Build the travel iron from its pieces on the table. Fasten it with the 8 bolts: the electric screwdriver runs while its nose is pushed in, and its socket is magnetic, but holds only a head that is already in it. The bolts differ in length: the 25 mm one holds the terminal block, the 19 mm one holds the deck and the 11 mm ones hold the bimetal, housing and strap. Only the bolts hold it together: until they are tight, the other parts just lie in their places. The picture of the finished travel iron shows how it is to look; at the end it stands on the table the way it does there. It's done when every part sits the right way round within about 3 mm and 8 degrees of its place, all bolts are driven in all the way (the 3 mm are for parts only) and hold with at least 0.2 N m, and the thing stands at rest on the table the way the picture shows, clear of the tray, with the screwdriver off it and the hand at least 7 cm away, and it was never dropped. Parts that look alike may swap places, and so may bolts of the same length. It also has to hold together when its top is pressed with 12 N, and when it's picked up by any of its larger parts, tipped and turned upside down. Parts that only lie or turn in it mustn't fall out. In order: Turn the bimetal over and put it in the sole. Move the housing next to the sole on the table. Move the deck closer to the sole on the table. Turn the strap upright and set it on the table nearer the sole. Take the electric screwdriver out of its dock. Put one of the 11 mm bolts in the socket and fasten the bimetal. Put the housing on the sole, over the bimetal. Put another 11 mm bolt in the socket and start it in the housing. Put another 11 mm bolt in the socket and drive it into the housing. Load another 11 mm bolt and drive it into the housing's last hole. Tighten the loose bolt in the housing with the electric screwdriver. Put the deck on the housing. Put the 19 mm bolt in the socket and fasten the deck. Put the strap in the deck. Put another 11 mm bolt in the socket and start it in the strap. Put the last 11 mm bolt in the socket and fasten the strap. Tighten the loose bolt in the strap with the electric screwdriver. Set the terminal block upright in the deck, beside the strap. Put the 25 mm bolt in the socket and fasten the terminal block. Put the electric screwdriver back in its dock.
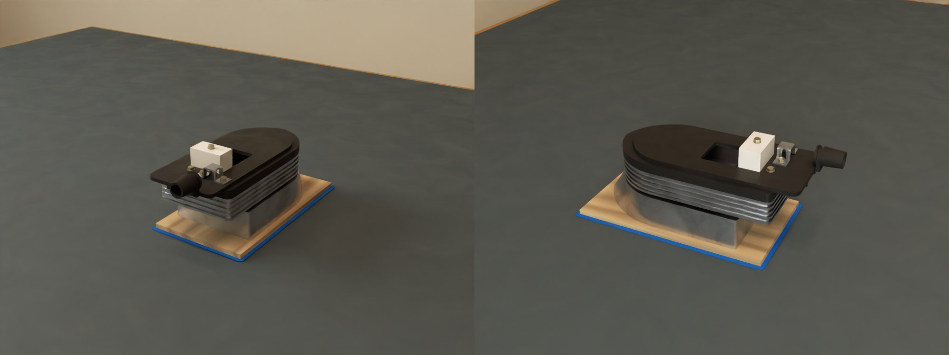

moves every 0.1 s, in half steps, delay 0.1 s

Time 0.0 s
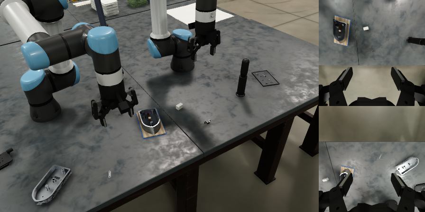C538 R461644420499600500413499450085 L539634502499600500587501550085

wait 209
R498504500500494500497
R496510501500482500500
R493518503500470500492
R491526502500458500500
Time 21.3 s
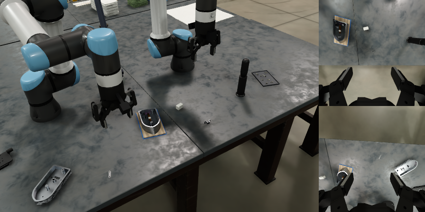C538 R460646420499600500418499442077 L539634502499600500587501550085

R489532504500450500494
R487534503500444500500
R485534503500442500494
R485534503500444500500
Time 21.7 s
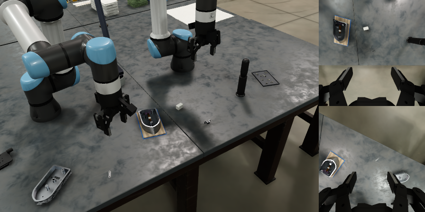C538 R457653421499600500447500415065 L539634502499600500587501550085

R485534503498442500494
R485534503498442500500
R485534505500442500494
R487534505500442500500
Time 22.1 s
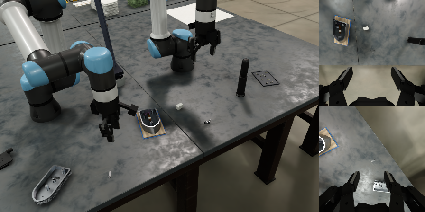C538 R454661421499600500489500401052 L539634502499600500587501550085

R487534503500442500494
R487534503500442500500
R487536505500442500493
R487536505500442500500
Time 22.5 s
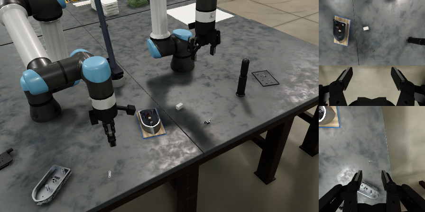C538 R451668422499600500533501406039 L539634502499600500587501550085

R487536503498442500494
R485536505498442500500
R482534506500442500494
R485534505500440500500
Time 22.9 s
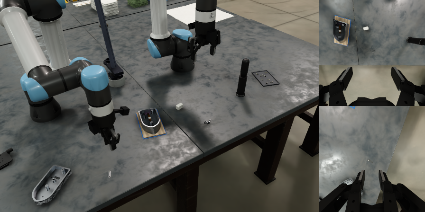C538 R448676423500600500571500429027 L539634502499600500587501550085

R489536502500440500493
R487536501500442500500
R485534503500442500494
R487534505498442500500
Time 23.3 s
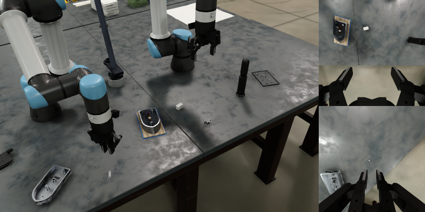C538 R445684424500600500595501468014 L539634502499600500587501550085

R487536505498444500494
R486542507500446500500
R488548506500458500500
R493560503500474500500
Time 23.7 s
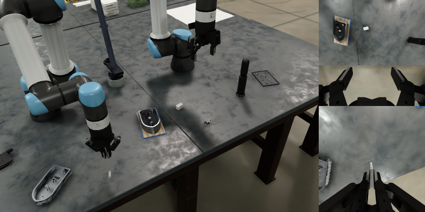C538 R442694425500600500599500512008 L539634502499600500587501550085

R498560500500488500500
R500548500
R500530500
hold
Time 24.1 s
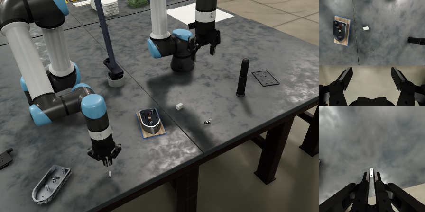C538 R441704425499600501598500517007 L539634502499600500587501550085

hold
hold
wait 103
R500502500
R500506500
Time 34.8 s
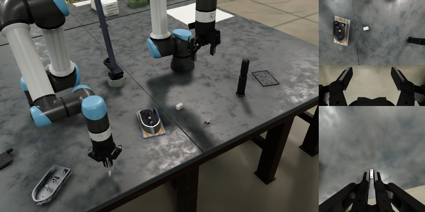C538 R441705425500600500599500517007 L539634502499600500587501550085

R500510498500502500500
R500512498500504500500
R498512500500504500500
R498512500500504500500
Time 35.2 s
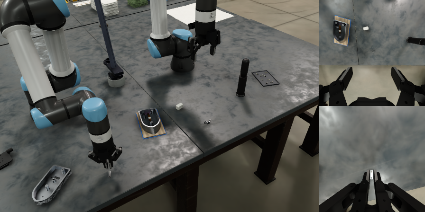C538 R441707425500600500599500515007 L539634502499600500587501550085

R500512500
R502510502
R502510502
R500510502
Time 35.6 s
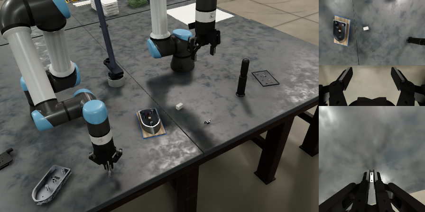C538 R441709425500600500599500514007 L539634502499600500587501550085

R500510500
R500508498
R502510500
R502508500
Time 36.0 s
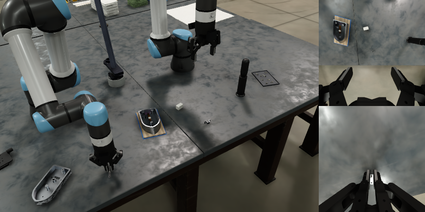C538 R441711425500600500599500514007 L539634502499600500587501550085

hold
R500500500
hold
hold
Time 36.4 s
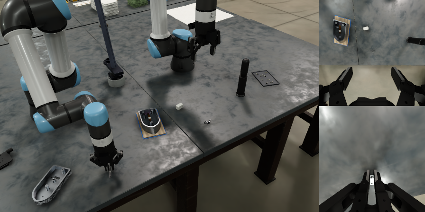C538 R441712425500600500599500514007 L539634502499600500587501550085

hold
hold
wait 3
R500502500500500500492
hold
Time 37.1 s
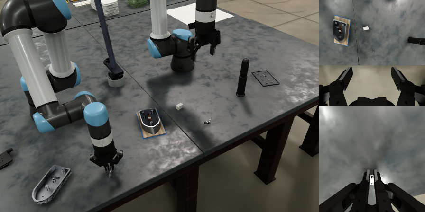C538 R441712425500600500599500514007 L539634502499600500587501550085

R500502500
hold
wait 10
R500498500500502500500 L496502499498502502495
R500480502 L480506498492506507500
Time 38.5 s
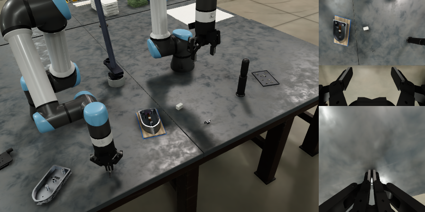C538 R441712425500600500599500514002 L539634502499600500587501550085

R503458507502502500500 L462510494485510511488
R508444520513510499500 L444518494476514517500
R513440536528520496500 L428524494467518521490
R516440547538528496500 L415528493462520522500
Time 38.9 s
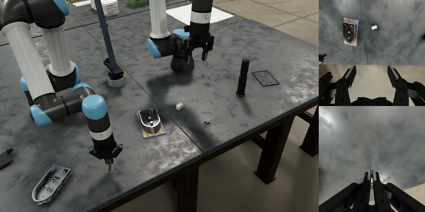C538 R443702429501600506600499508002 L530637501489598486590516541065

R520438556546532498500 L408530490458522523491
R521436560549532499500 L403530484456522523500
R521434562553534502500 L399530484452522520491
R523434562554534504500 L399530486451522520500
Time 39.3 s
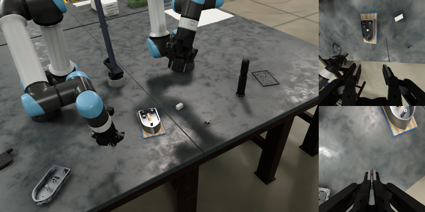C538 R447687443508591540598500480002 L507645497468585458590541514041

R525434563554530508500 L402528488451520520490
R522434564555528510500 L404524489451518518500
R522432566557526513500 L405524487449516517491
R523432562556524515500 L405524487449514517500
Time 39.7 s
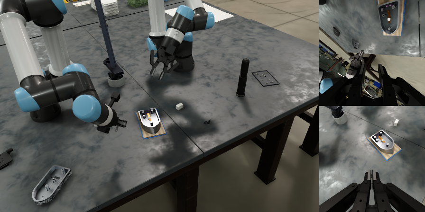C538 R452674455514574566592516464002 L488649495454564439586550488023

R524436559554522516500 L407526487454514514497
R521444552552518516500 L420524482463510510500
R515456542544514514500 L436522475474508508500
R510466531534510512500 L448522466484506507500
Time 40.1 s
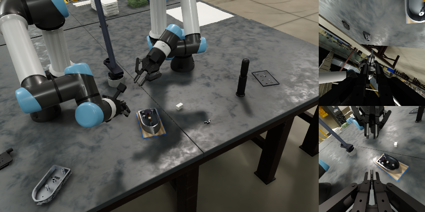C538 R456661467518548586583540460002 L470654491445541427580550467017

R506478520525506508500 L459522462
R504488509 L471520467
R502498502504500501500 L481514475
R500500500 L491508486
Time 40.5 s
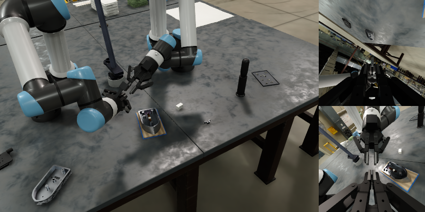C538 R457657471519536591579549464002 L462659484443537427579549463017

hold
hold
hold
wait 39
L498500498
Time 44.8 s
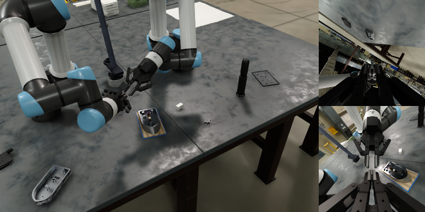C538 R457657471519536591579550464002 L461659483442536427578550463017

L492504488
L484508478500498498500
L484510478
L487508483
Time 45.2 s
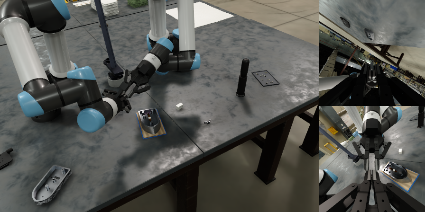C538 R457657471519536591579550464002 L459660480443537426579549464017

L489506485
L489506485
L494504490
hold
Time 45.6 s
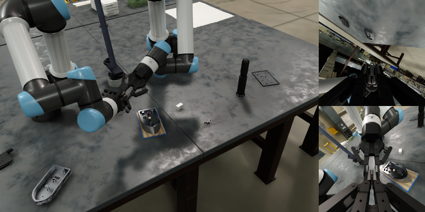C538 R457657471519536591579550464002 L457662476443537426579549464017

hold
L500500500498500500483
hold
hold
hold
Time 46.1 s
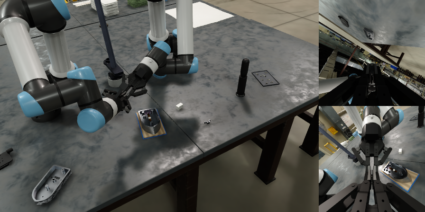C538 R457657471519536591579550464002 L457662476443536426579549463008

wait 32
R500500500502500500514
R500500500502500500503
R500500500500500500500
hold
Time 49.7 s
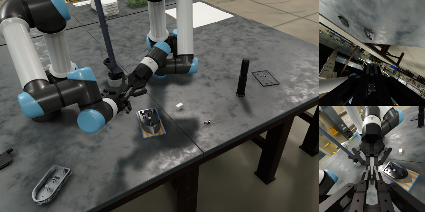C538 R457657471519536591579550464007 L457662476443536426579549463007

R499498496
R497494485
R494488472
R491484465
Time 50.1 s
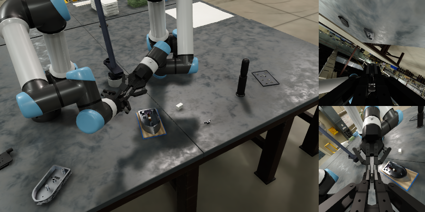C538 R457656469519536591579550464008 L457662476443536426579549463007

R491484467 L502502502504500501500
R492488472 L505506505512498509500
R491494475500500502500 L510510508521494517500
R481506475494504509500 L515516514530492523500
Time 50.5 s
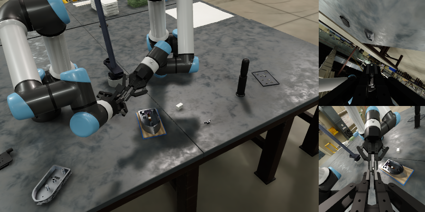C538 R455653461519537591578550463008 L458663477442539428576557470007

R466516470486506517506 L518520518537490529500
R451528462480510526500 L521522523542488532500
R439536452474514533497 L523524524546484531500
R433540444471518537500 L524524522548484531500
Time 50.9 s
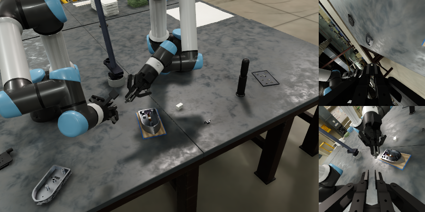C538 R445658452518552584565558450014 L462668482439546435562579498007

R430542439469522536500 L524522522547484529500
R424544438467524536500 L524522522547484529500
R424542438465524535504 L523522524547482527500
R422544435464526533500 L523522524549480527500
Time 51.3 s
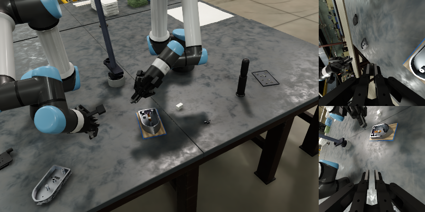C538 R430667441515571569542559431012 L467673486436552444543585530007

R426544436464528531505 L521520523548480525500
R426544436463530529500 L524522522550480523500
R426540436463532527500 L523522524550478523500
R424538438464532525500 L525524524551478522500
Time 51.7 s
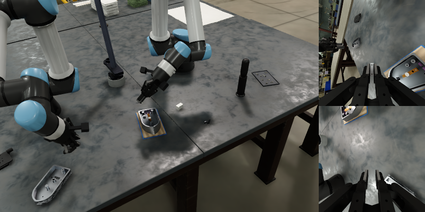C538 R414676427510588546513545412017 L472678491433558454519574565007

R422538437462534522504 L523522524551478520500
R423538440461534520500 L521522523549478517500
R425538442461534518500 L521524523550476515500
R432542446464532514500 L523524524552476516500
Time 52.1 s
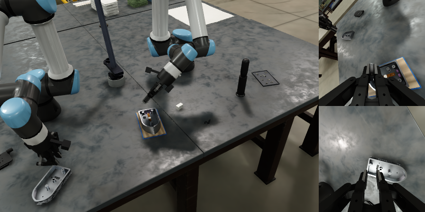C538 R395686412504599516480517403021 L478684498430563466493541591007

R445546455471526512500 L522526521550478515500
R463554471480516506500 L521526517544480512500
R481556485489508504505 L517532514537482508500
R493550496493504503500 L512542511525488506500
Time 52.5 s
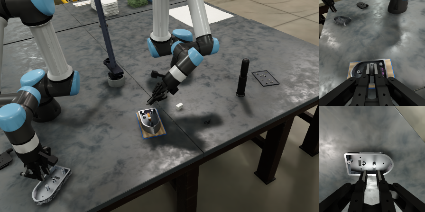C538 R387695405500600502467502406021 L482689501428565476476510597007

R500536502 L505548507512494503500
R502520502498500500497 L499546504
L498534502
L500516500500500500500
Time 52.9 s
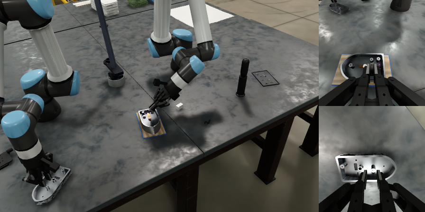C538 R386702405500600500465500406023 L483698503428566479472500596007

hold
hold
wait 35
L498500500
L488502497500502498500
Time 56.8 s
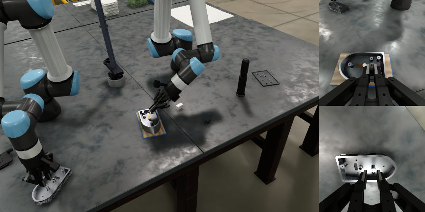C538 R386702405500600500466500406023 L483700503428566479472500596007

L479504493
L475504490500502498500
L475506492
L482510496
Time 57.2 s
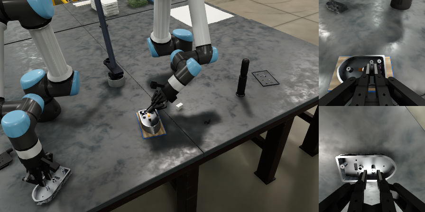C538 R387702405500600500466500406023 L478700501428567480474500597007

L492510498500500500500
L498506500
hold
hold
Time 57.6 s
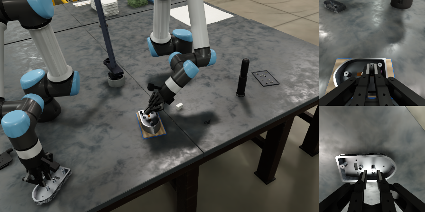C538 R386702405500600500466500406023 L477702501428567481474500597007

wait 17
L500502500
L500504498
L498506498
L498506500
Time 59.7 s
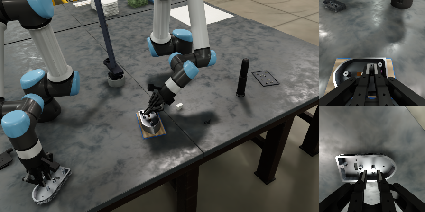C538 R386702405500600500466500406023 L476703501428567481474500597007

L500506500
hold
L500500500
hold
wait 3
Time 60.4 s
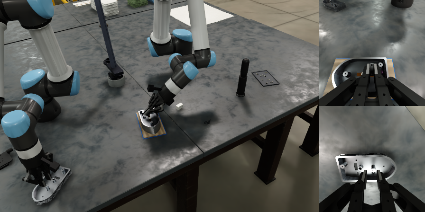C538 R386702405500600500466500406023 L476703501428567480474500597007

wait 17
L500500500500500500514
L500500500500500500506
hold
hold
hold
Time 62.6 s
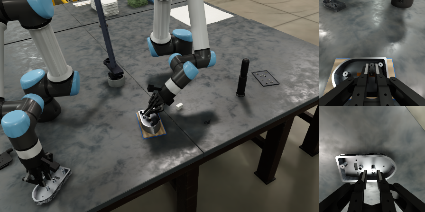C538 R386702405500600500466500406023 L476703501428567480474500597014

hold
L504494501
L508484502
L512478503
L513476505
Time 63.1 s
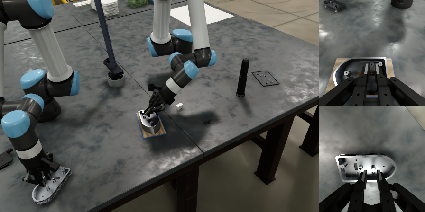C538 R386702405500600500466500406023 L477702501428567480474500597014

L513476505
L512478503
L506486499
L502494500
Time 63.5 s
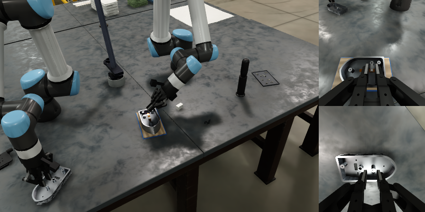C538 R386702405500600500466500406023 L480696502428567480474500596014

L500498500
hold
hold
hold
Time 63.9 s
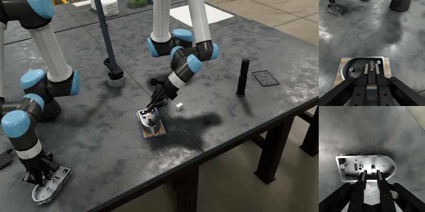C538 R386702405500600500466500406023 L480696502428567480474500597014

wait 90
R498508498500498500500
R497520495500496500500
R497526495500496500500
R499526496500496500500
R500522498
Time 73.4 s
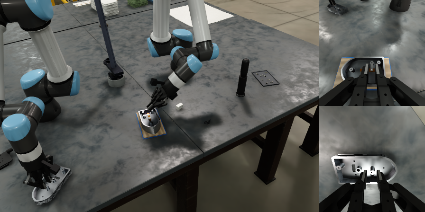C538 R386705404500600500468500405023 L480696502428567480474500597014

R500518500
R498512500
hold
R500500500
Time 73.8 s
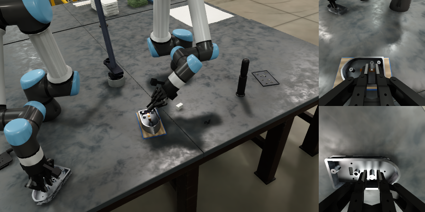C538 R386709404500600500469500405023 L480696502428567480474500597014

R500498500500500502477
R500500500
R500500500500500500500
hold
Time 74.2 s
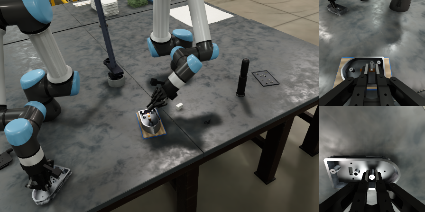C538 R386709404499600500469500405012 L480696502428567480474500597014

hold
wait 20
R500494500 L500494500
R502474500 L500476500
R504454501 L510462500501500496500
